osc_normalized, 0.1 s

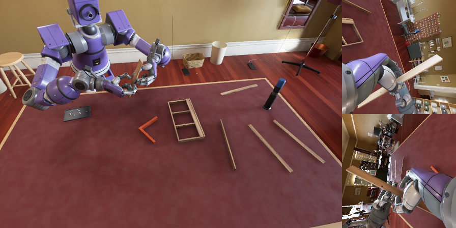R 572 3 298, 2 100 5, 87 1 -50, 16, tips 17 25 106, 17 68 108, 7 43 74, -10 40 66. L 586 10 322, 2 -100 6, -86 1 51, 15, tips 14 -32 124, 24 -62 125, 6 -63 125, -10 -43 56. Base. Camera 1195 -288 789, -52 44 -73, 63 78 2

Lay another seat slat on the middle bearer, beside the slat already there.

[0.000, -0.096, 0.016, 0.000, 0.000, 0.000, 0.66, 0.000, 0.000, 0.000, 0.000, 0.000, 0.000, 0.000, 0.000, 0.000, 0.000, 0.000, 0.000, 0.000, 0.000, 0.000, 0.000, 0.000, 0.000, 0.99, 0.000, 0.000, 0.000, 0.000, 0.000, 0.000, 0.000, 0.000, 0.000, 0.000, 0.000, 0.000, 0.000, 0.000, 0.000]
